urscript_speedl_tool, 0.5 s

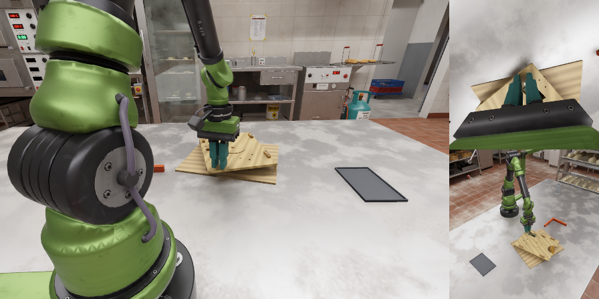R -17 264 482, 0 100 0, -95 0 32, 13. Camera 314, -1 43 90, 100 1 0

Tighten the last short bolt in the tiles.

speedl(in_tool([-0.001, -0.006, 0.000, 0.00, 0.00, -0.65]), a=5)
rq_move(220)
